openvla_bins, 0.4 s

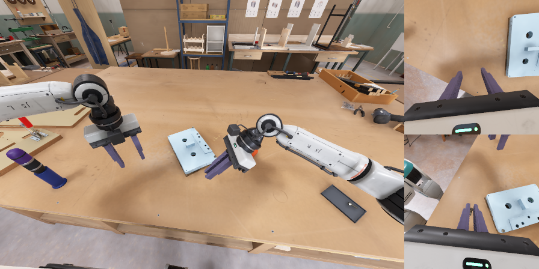R 26 141 486, -61 65 45, -11 -64 76, 11. L -251 89 483, 0 73 69, 85 -36 39, 58. Base. Camera 534, 0 -73 -68

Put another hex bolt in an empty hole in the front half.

78 136 139 129 104 129 13 128 128 128 128 128 128 115 128 128 128
